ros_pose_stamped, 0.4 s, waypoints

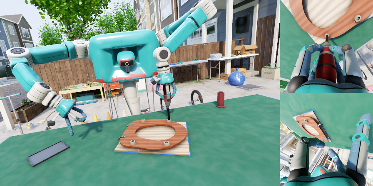R 409 -227 129, -7 70 -71, -99 -10 -1, 16, tips 0 -14 111, 94 0 111, 0 15 111, -96 0 109. L 360 173 158, -2 6 -100, -11 -99 -6, 24, tips 0 19 121, 18 0 122, 0 -18 122, -20 0 122. Base. Camera 1055 -23 382, -96 8 -25, 12 99 -12
right_pose: {position: {x: 0.4094, y: -0.2272, z: 0.1291}, orientation: {x: -0.686, y: 0.618, z: 0.282, w: 0.258}}
right_gripper: {position: 0.0158}
right_thumb: {thumb_x: 0.0000, thumb_y: -0.0143, thumb_z: 0.1107}
right_index: {index_x: 0.0937, index_y: 0.0000, index_z: 0.1108}
right_middle: {middle_x: 0.0000, middle_y: 0.0149, middle_z: 0.1112}
right_ring: {ring_x: -0.0962, ring_y: 0.0000, ring_z: 0.1086}
left_pose: {position: {x: 0.3598, y: 0.1732, z: 0.1583}, orientation: {x: -0.998, y: 0.055, z: 0.011, w: 0.031}}
left_gripper: {position: 0.0238}
left_thumb: {thumb_x: 0.0000, thumb_y: 0.0188, thumb_z: 0.1208}
left_index: {index_x: 0.0184, index_y: 0.0000, index_z: 0.1218}
left_middle: {middle_x: 0.0000, middle_y: -0.0184, middle_z: 0.1219}
left_ring: {ring_x: -0.0196, ring_y: 0.0000, ring_z: 0.1218}
base: {forward: 0.0000, left: 0.0000, turn_left: 0.000}

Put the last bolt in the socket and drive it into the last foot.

right_pose: {position: {x: 0.4087, y: -0.2272, z: 0.1301}, orientation: {x: -0.686, y: 0.618, z: 0.282, w: 0.258}}
right_gripper: {position: 0.0159}
right_thumb: {thumb_x: 0.0000, thumb_y: -0.0135, thumb_z: 0.1107}
right_index: {index_x: 0.0964, index_y: 0.0000, index_z: 0.1081}
right_middle: {middle_x: 0.0000, middle_y: 0.0150, middle_z: 0.1112}
right_ring: {ring_x: -0.0962, ring_y: 0.0000, ring_z: 0.1087}
left_pose: {position: {x: 0.3605, y: 0.1728, z: 0.1551}, orientation: {x: -0.998, y: 0.055, z: 0.011, w: 0.032}}
left_gripper: {position: 0.0092}
left_thumb: {thumb_x: 0.0000, thumb_y: -0.0063, thumb_z: 0.1036}
left_index: {index_x: -0.0176, index_y: 0.0010, index_z: 0.0918}
left_middle: {middle_x: 0.0000, middle_y: 0.0176, middle_z: 0.0928}
left_ring: {ring_x: 0.0173, ring_y: 0.0000, ring_z: 0.0918}
base: {forward: 0.0003, left: 0.0000, turn_left: 0.000}
